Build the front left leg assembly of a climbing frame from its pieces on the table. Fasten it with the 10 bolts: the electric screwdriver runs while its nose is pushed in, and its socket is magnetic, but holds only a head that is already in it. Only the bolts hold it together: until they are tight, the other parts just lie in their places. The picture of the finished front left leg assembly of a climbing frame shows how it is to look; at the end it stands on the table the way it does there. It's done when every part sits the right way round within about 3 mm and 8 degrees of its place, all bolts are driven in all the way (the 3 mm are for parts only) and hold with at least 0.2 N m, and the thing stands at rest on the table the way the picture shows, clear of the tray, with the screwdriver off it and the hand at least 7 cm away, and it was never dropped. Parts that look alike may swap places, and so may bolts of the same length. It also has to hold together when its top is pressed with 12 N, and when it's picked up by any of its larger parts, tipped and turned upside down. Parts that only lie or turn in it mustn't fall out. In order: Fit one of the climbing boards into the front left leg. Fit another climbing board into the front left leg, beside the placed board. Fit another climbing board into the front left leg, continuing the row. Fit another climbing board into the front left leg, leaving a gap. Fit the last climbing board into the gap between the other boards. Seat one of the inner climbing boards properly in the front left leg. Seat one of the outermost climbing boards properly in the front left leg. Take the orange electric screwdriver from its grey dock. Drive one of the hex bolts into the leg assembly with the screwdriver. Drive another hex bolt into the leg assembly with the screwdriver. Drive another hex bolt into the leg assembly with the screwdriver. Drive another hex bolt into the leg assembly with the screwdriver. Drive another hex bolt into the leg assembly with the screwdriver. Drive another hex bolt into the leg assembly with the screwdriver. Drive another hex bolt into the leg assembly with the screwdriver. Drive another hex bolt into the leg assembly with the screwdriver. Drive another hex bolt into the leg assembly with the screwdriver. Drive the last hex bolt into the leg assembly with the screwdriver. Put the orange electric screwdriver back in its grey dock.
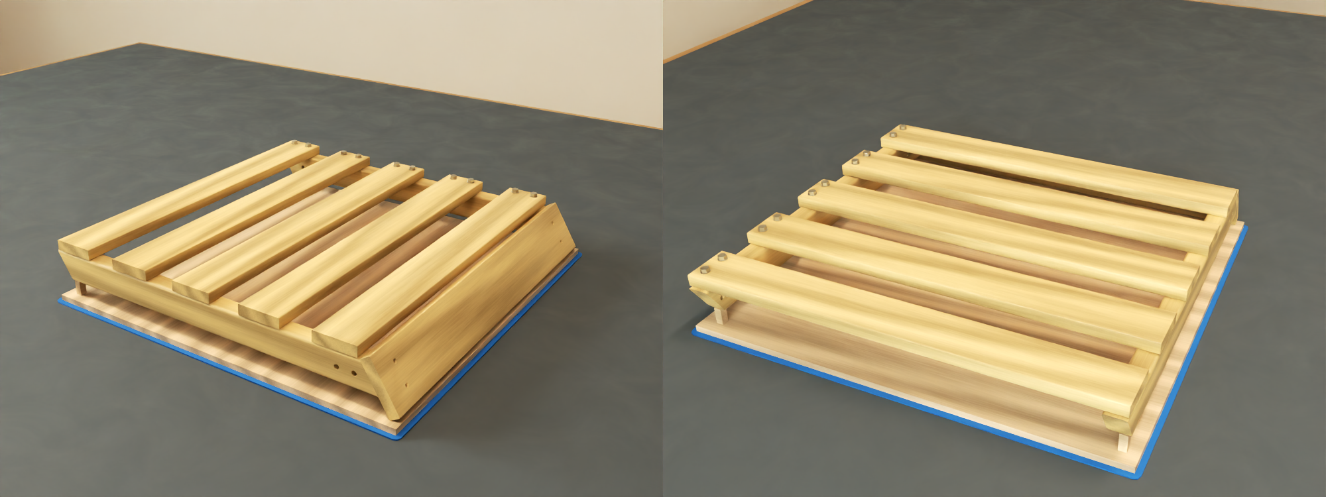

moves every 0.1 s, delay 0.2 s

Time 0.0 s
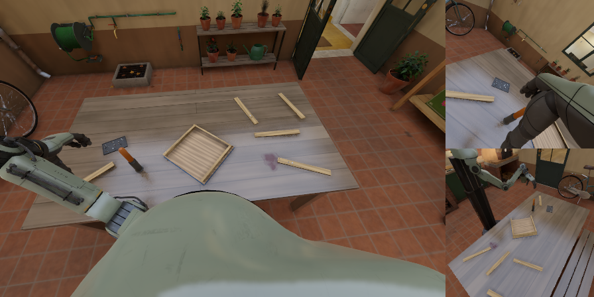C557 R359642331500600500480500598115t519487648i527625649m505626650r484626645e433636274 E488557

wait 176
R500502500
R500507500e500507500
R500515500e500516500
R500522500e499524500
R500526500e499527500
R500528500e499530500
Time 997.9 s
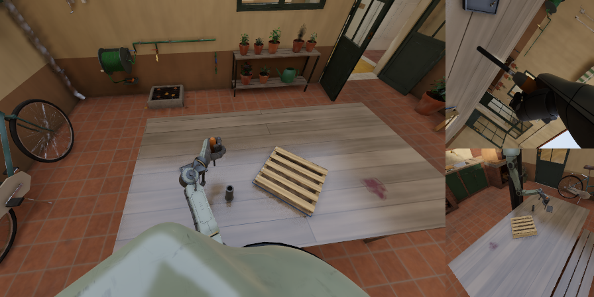C550 R502658389591504541459504591000t544576623i527549577m507548577r487545571e501665261 E550550

R453507506499497501500m501507496
R454507504499496501500
R455507504500496502500
R457508504500497502500m500507496
R460509505499497501500r499501498
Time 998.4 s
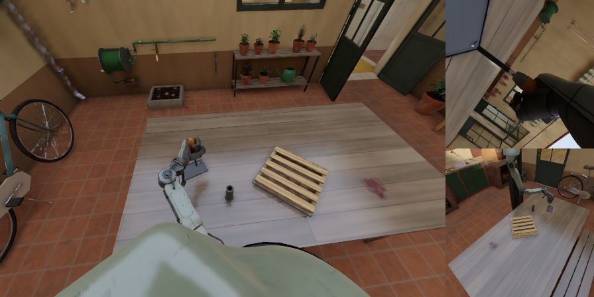C550 R476662392588504547453504588000t544576623i527549577m508548577r487545571e491662268 E550550

R467510505499497501500
R476511502
R486510500m499507496
R494509500
R499506500500499501500r500501497
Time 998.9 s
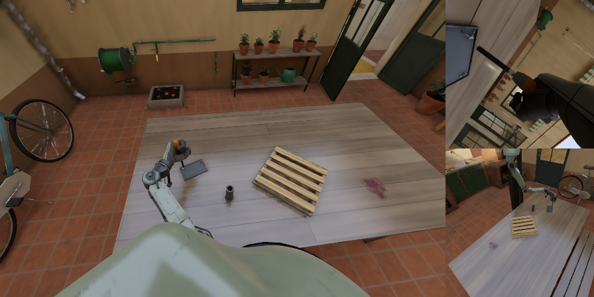C550 R460667394587505549450504587000t544576623i527549577m507548577r486545571e483658273 E550550

R500503499
hold
R500500500r501501498
R500500500499500501500
hold
hold
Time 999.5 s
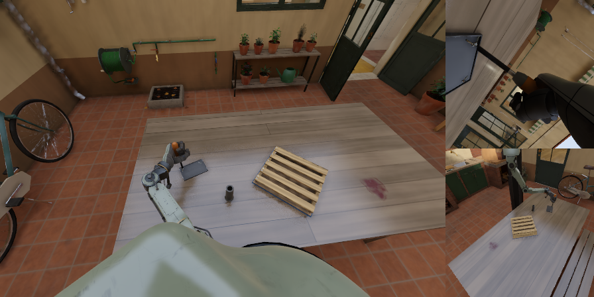C550 R459670394586505550450504586000t544576623i527549577m507548577r487545571e482658273 E550550

hold
hold
Rm500507496
hold
Rr499501498
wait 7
Rr500502498
hold
hold
hold
hold
hold
Rm501507497
Rr501501498
hold
hold
hold
Rm499507496
Rr499501497
hold
hold
hold
Rm500506496
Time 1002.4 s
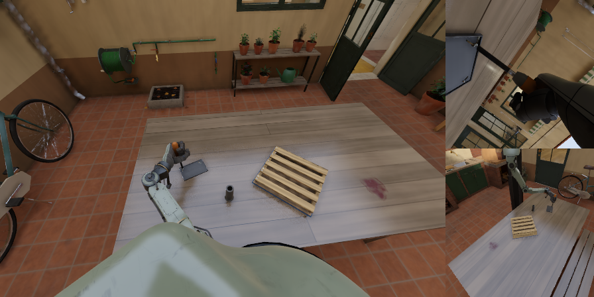C550 R459670394586505550450504586000t544576623i527549577m507548577r486545571e482658273 E550550

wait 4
R500500500i500508494
R500501500r500502498
R501502500
R501503499
R501504499
R500503499i501507493
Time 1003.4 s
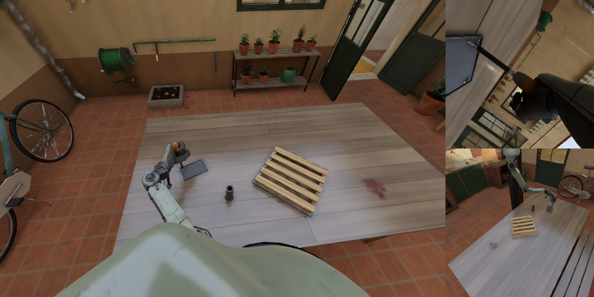C550 R459671394586505550450504586000t544576623i527550578m507548577r487545571e482658273 E550550

R500502500
R500501500m500507496
R501500499
R501500497
R502500495
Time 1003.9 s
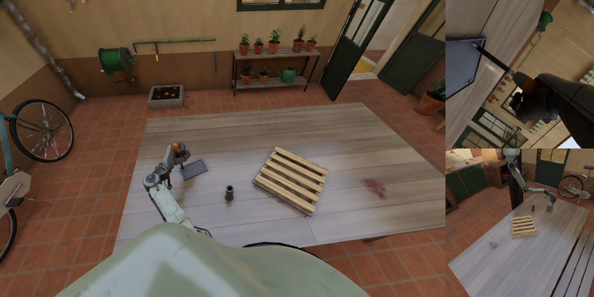C550 R459673394586505550450504586000t544576623i527549577m507548577r487545571e482658273 E550550

R503500493
R504500492
R504500491
R504500490i501507493
R505499490
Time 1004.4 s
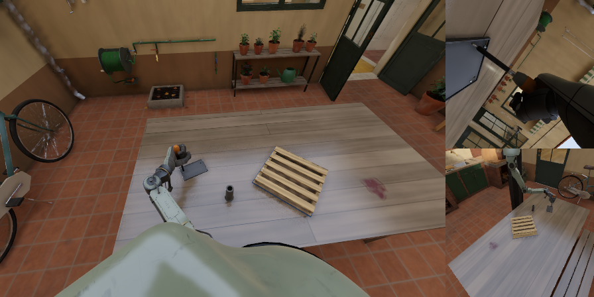C550 R461673390586506550450504586000t544576623i527549577m507548577r487545571e485660270 E550550

R505499490r500501497
R505499490
R505499490
R505499490
R505500491
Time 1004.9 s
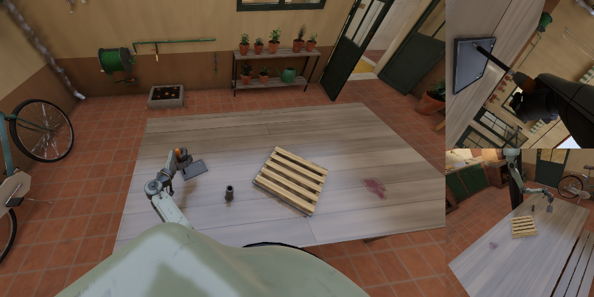C550 R464673385586506550449504586000t544576623i527549577m507548577r487545570e488662265 E550550

R503500492r500501498
R502499494
R501500495
R500500496
R499499497
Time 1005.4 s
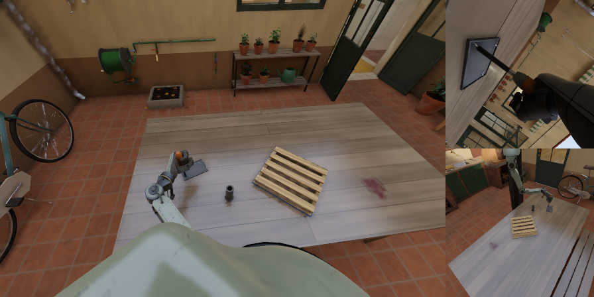C550 R465673381586506550449504586000t544576623i527549577m507548577r487545571e490663262 E550550

R499498499
R499496500
R500495500
R500494499
R500495499
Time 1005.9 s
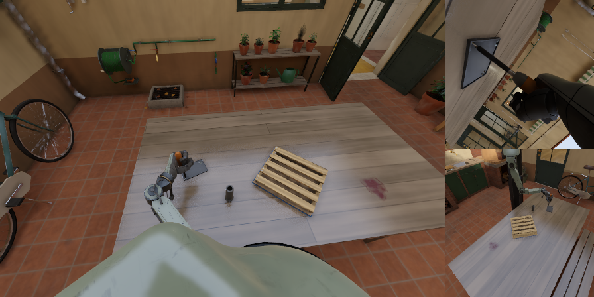C550 R465672380586505550450504586000t544576623i527549577m507548577r487545571e491663262 E550550

R500497500
hold
hold
hold
Rr500502498
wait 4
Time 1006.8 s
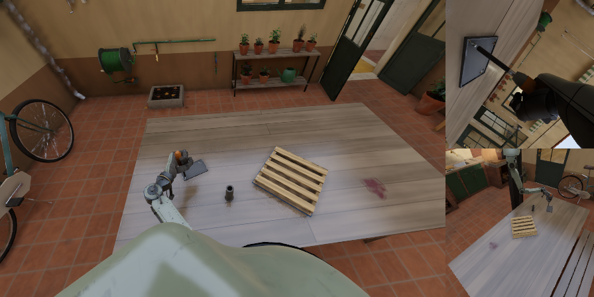C550 R465670380586505550450504586000t544576623i527549577m507548577r487545571e491663262 E550550

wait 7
Rr500501498
Rm499506497
hold
hold
hold
hold
hold
hold
Rm500506496
hold
hold
hold
hold
hold
Rm501507497r499501498
hold
hold
hold
hold
hold
Rm499506496r500501498
hold
hold
Rr501501497
hold
R501501502498498502500
R502502506496496503500
R505505514492493506500
R507507521488490509500
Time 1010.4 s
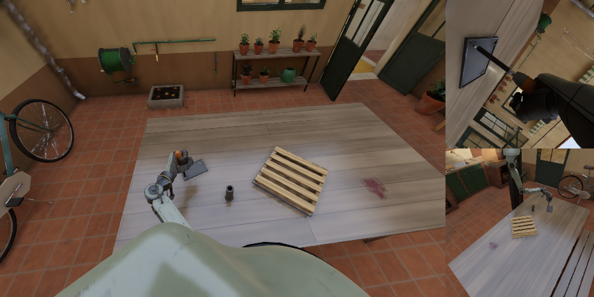C550 R465671381585507552448505585000t544576623i527549577m507548577r487545570e491664262 E550550

R507509523486488510500
R506509523487487510500r500502498
R505509522487488510500
R503509522487488510500
R501510521487488511500m500506496r499501498
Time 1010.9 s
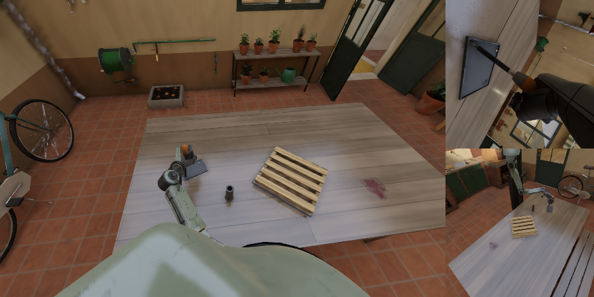C550 R468678394570534563430515570000t544576623i527549577m507548577r487545571e496663265 E550550

R501512520487488511500
R500513520486487510500
R497516519485487511500
R494518520485486512500
R492520519485486511500
